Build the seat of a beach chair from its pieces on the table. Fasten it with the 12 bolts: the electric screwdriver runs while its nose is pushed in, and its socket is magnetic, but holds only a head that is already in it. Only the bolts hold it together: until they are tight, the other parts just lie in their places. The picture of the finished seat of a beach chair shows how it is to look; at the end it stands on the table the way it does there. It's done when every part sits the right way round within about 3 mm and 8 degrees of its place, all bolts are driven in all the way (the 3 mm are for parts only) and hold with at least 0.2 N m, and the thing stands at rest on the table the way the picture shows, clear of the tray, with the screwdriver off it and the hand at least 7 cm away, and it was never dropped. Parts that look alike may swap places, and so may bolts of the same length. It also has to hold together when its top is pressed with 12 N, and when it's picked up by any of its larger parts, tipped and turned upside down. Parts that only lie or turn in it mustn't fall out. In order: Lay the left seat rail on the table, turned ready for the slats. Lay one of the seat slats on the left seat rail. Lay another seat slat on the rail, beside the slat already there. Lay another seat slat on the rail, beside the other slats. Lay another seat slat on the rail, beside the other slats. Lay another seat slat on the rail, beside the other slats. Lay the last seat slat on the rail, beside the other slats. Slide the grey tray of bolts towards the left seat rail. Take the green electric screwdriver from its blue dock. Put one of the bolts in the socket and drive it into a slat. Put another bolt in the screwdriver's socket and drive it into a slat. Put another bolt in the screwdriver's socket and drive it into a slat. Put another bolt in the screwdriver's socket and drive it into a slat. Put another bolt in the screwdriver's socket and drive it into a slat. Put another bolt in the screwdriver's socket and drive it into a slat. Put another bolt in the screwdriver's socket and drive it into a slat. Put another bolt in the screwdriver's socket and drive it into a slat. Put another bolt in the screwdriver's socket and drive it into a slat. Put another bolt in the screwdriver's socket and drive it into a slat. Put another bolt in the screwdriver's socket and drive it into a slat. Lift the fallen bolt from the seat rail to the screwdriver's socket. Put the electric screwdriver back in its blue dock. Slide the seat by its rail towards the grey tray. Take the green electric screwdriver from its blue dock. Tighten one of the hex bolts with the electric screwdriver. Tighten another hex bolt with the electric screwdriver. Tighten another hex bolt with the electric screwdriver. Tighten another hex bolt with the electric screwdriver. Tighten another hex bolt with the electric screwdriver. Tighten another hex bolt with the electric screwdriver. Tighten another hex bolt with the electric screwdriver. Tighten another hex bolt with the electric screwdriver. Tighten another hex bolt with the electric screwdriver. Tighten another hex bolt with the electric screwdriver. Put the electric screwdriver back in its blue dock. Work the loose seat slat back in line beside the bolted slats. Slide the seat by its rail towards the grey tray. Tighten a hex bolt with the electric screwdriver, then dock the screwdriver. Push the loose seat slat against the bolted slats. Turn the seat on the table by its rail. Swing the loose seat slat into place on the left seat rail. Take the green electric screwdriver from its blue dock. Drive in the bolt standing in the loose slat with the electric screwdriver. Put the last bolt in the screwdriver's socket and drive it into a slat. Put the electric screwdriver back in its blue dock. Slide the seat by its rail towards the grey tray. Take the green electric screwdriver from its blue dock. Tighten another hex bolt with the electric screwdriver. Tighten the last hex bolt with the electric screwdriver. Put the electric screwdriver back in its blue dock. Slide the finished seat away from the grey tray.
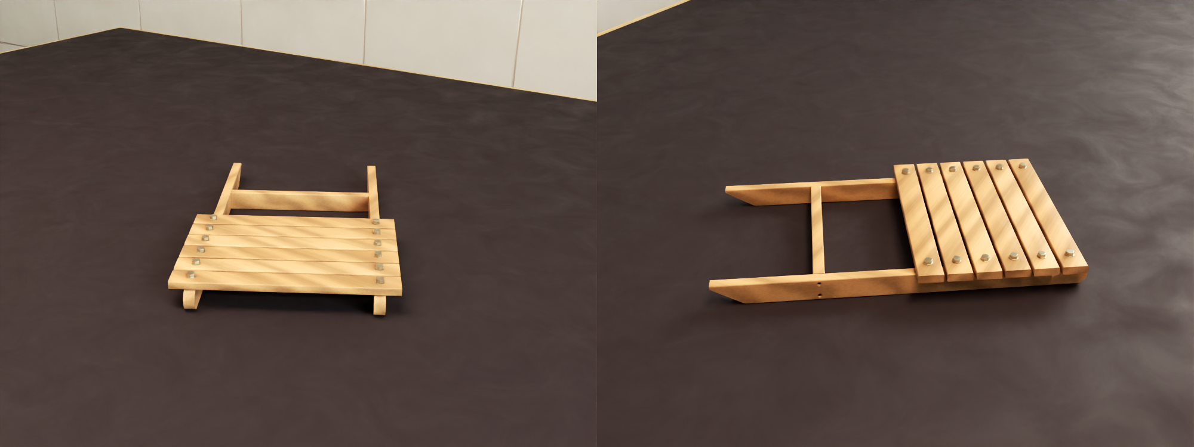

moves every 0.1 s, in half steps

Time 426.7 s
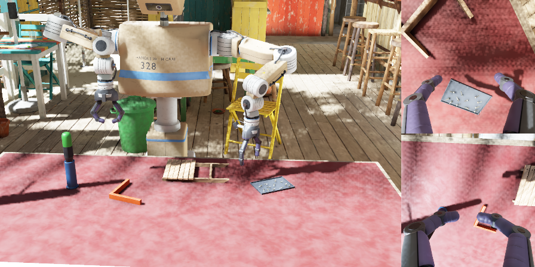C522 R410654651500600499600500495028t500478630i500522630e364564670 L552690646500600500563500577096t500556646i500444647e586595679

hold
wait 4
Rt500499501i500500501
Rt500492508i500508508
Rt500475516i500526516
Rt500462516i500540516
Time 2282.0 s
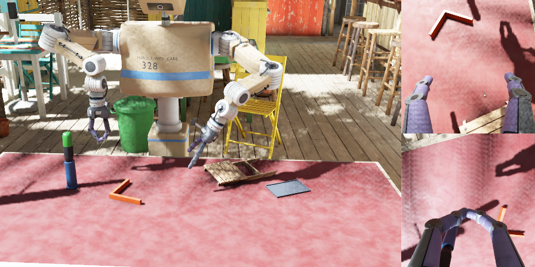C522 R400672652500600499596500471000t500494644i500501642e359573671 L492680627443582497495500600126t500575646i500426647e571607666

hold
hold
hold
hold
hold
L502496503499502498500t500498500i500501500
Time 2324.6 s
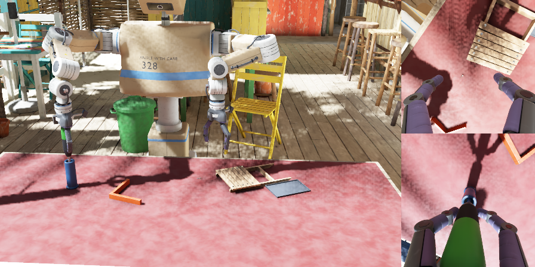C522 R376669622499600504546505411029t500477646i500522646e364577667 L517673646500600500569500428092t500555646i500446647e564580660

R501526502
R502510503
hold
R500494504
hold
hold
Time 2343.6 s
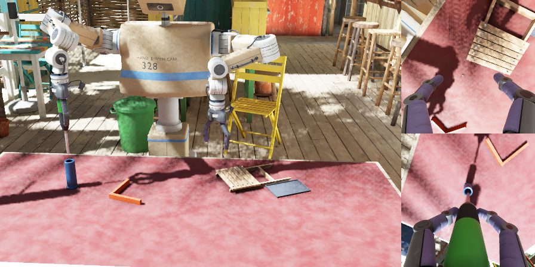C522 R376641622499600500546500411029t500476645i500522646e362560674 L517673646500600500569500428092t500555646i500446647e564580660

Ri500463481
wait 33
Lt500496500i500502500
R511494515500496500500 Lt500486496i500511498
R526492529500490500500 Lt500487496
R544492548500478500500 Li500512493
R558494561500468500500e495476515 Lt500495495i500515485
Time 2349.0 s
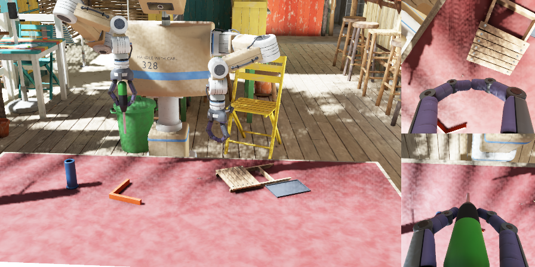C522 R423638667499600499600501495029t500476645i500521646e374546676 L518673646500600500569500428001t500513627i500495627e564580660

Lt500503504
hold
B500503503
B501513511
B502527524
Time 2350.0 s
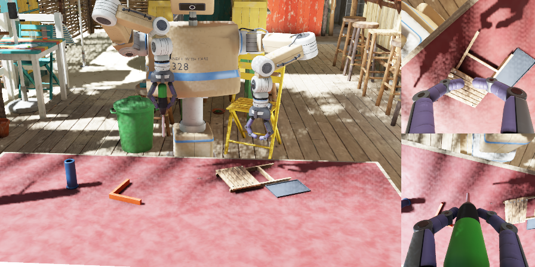C522 R468638659500600499599501514029t500476645i500521646e414546660 L565673657500600500581500442012t500515630i500486630e603580676

B503546541
B502531528
B501517515
B502510509
B506518515
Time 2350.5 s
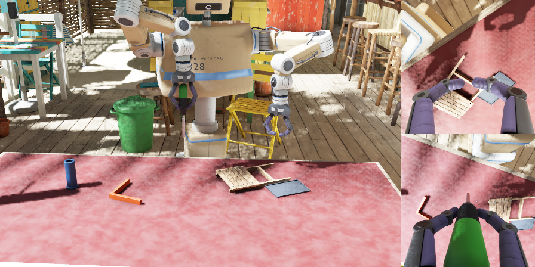C522 R485638658500600499598500522029t500476645i500521646e435546654 L582673663500600500586500449012t500515630i500486630e623580687

B511531527
B514543538
B517552545
B518556548
B518555548
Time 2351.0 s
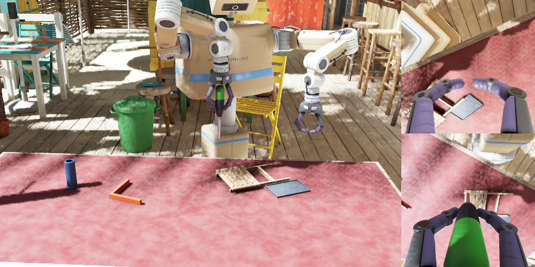C522 R525638654500600499593501536029t500476645i500521646e472546643 L620673673499600500593501462012t500515630i500486630e653580703

B516549544
B513541536
B509528524
B504512511
hold
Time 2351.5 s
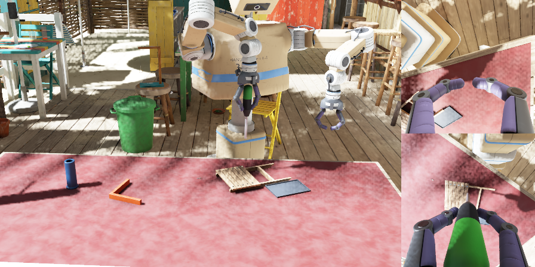C522 R547638655500600499590501544029t500476645i500521646e499546638 L640673683499600500596501471012t500515630i500486630e673580716

hold
hold
hold
hold
hold
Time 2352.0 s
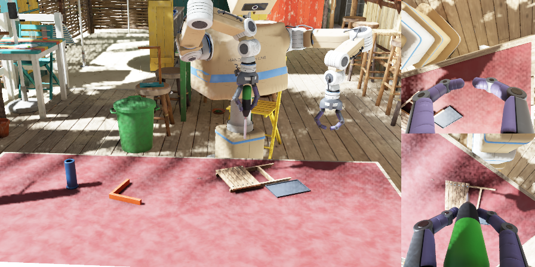C522 R547638655500600499590501544029t500476645i500521646e500546638 L640673683500600500596501471012t500515630i500486630e673580717

hold
hold
hold
hold
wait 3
R499500503 L493498500498498501500
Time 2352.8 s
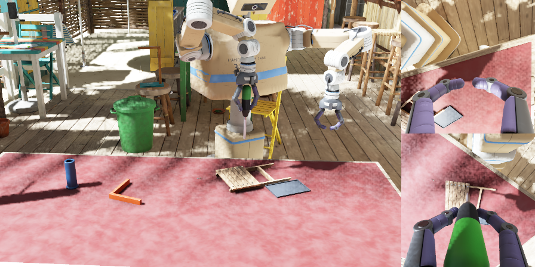C522 R547638654500600499590501544029t500476645i500521646e500546638 L639673683500600500596500471012t500515630i500486630e673580717

R505520504499500503500 L475500489499488505500
R513542506497500506500 L455504478496476514500
R520564507495498512500 L434506466495458524500
R520574507494498513500 L422506462495444531500
R516572507495498512500 L419508459498436536500
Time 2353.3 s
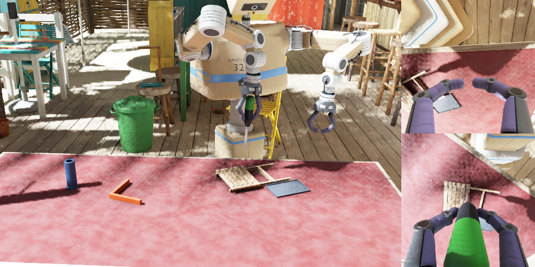C522 R550651655492600496589509545029t500476645i500521646e514554638 L626675676485599495599514498012t500515630i500486630e672585714

R510560506496500509500 L420508461500434539500
R505544504497500506500 L425508462504434544500
R500530504 L429510465508434546500
R497512502498498501500 L433510465513436546500e500554512
L435508464516438548500
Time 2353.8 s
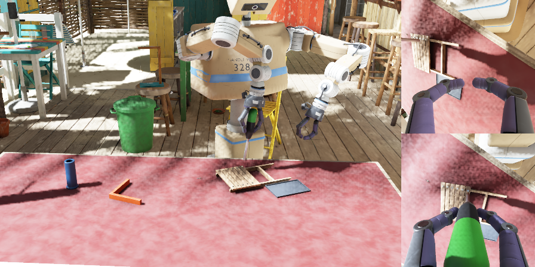C522 R552662656486599494588515545029t500476645i500521646e523562638 L607678665456588484572545553012t500515630i500486630e672599716

R498496501 L436508465519442549500
L434512466525444550500
L433512467527448551500
L429514465530450552500
L430518467533452553500
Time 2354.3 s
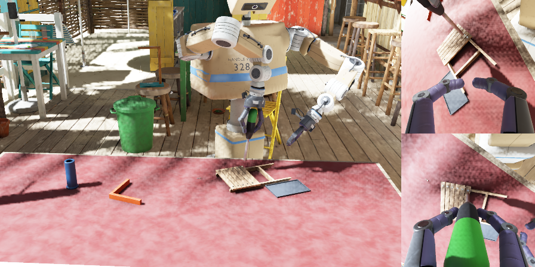C522 R552662656487599494588515545029t500476645i500521646e523562638 L589680655431568475515548587012t500515630i500486630e667616718

L429524465537456555500
L429532465537460555500
L432542466537466552500
L449552476532474544500
L470554488523482533500
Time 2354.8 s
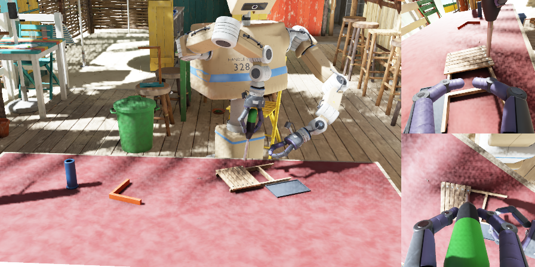C522 R552662656487599494588515545029t500476645i500521646e523562638 L572690646415542468471512595012t500515630i500486630e651634717

L485548495516488523500
L495536499511492515500
L501518502
hold
hold
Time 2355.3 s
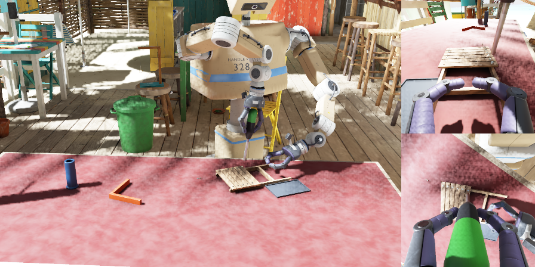C522 R552662656487599494588515545029t500476645i500521646e523562638 L571698645412534466464500593012t500515630i500486630e643638715

hold
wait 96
R497498502
R494510506
R491522508e505516497
R491522508
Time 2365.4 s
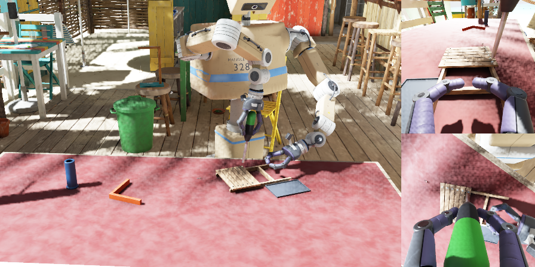C522 R551666656487599494588515545029t500476645i500521646e524564638 L571698645412534466464500593012t500515630i500486630e643638715

R494514506
R498506504
R499502503
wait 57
R498496501
R498498501
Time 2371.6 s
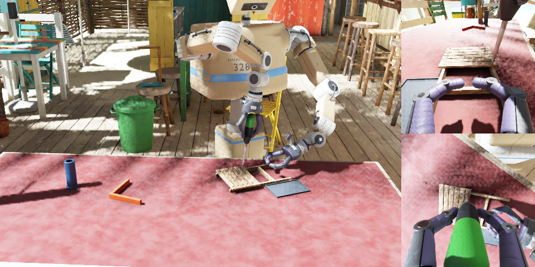C522 R550668657487599494588515545029t500476645i500521646e525566638 L571698645412534466464500593012t500515630i500486630e643638716

R498500501
R498500501
hold
R498498501
R498500501
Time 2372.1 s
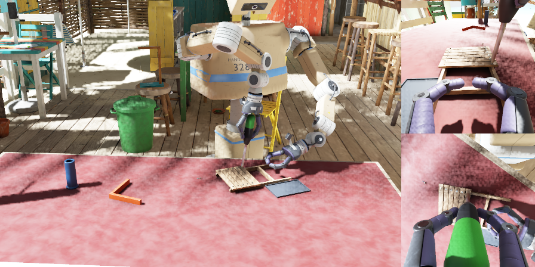C522 R550669657487599494588515546029t500476645i500521646e525567638 L571698645412534466464500593012t500515630i500486630e643638716

hold
R498498504
R498498504
hold
hold
R498498501
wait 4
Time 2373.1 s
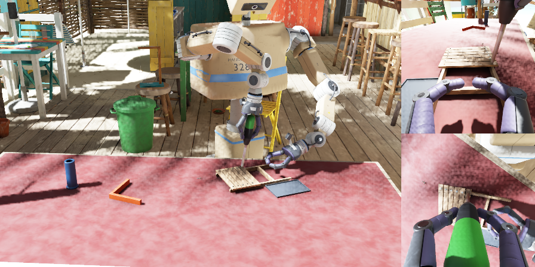C522 R550670657487599494588515545029t500476645i500521645e525567637 L571698645412534466464500593012t500515630i500486630e643638716

hold
hold
hold
hold
hold
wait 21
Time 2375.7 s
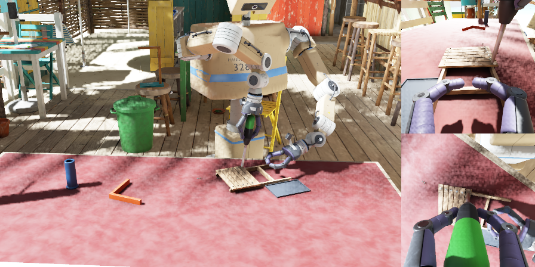C522 R550670657487599494588515545029t500476645i500521646e525567637 L571698645412534466464500593012t500515630i500486630e643638716

hold
hold
hold
hold
hold
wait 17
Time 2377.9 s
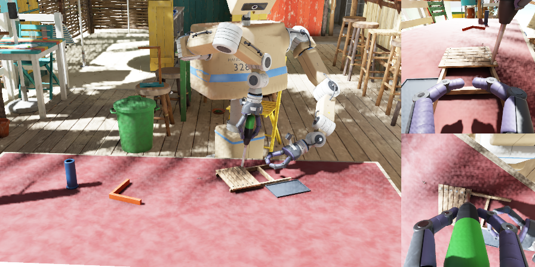C522 R550670657487599494588515545029t500476645i500521645e525567637 L571697645412534466464500593012t500515630i500486630e643638716

hold
hold
hold
R498502501
R498504501
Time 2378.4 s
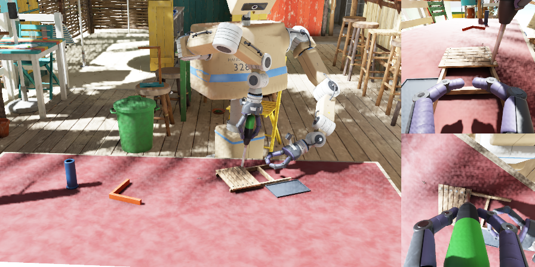C522 R550670657487599494588515545029t500476645i500521645e525567637 L571697645412534466464500593012t500515630i500486630e643638716

R497504502
R497504502
hold
hold
R497502502
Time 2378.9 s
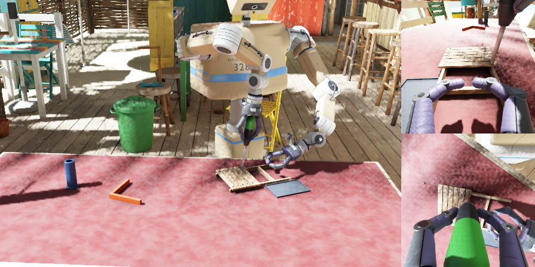C522 R550670657487599494588515545029t500476645i500521645e525568637 L571698646412534466464500593012t500515630i500486630e643638715

hold
hold
hold
R496498500
hold
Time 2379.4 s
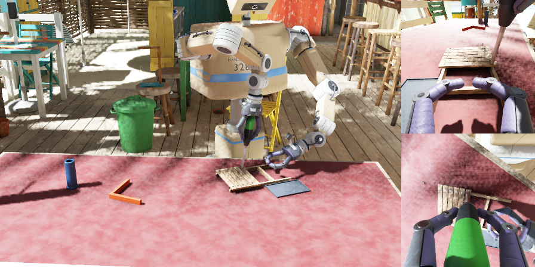C522 R550670657487599494588515546029t500476645i500522646e525568637 L571697646412534466464500593012t500515630i500486630e643638715

R497498502
R497498502i500463480
hold
hold
hold
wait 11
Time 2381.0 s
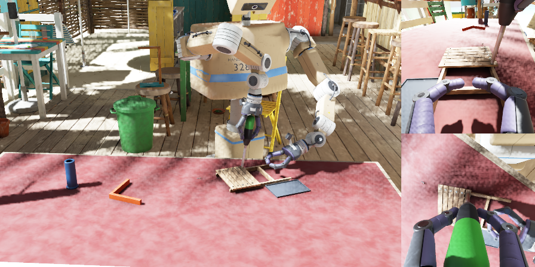C522 R550670657487599494588514546029t500476645i500522645e525568637 L571697646412534466464500593012t500515630i500486630e643638715

hold
hold
hold
hold
hold
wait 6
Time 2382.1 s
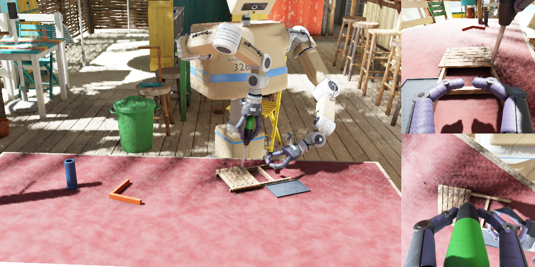C522 R550670657487599494588514546029t500476645i500522645e525568637 L571697646412534466464500593012t500515630i500486630e643638715

hold
hold
hold
hold
hold
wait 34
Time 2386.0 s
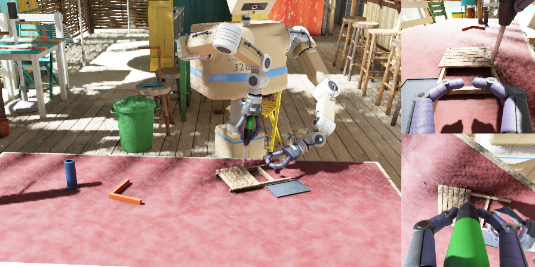C522 R550670657487599494588514546029t500476645i500522645e525568637 L571697646412534466464500593012t500515630i500486630e643638715

hold
hold
hold
hold
hold
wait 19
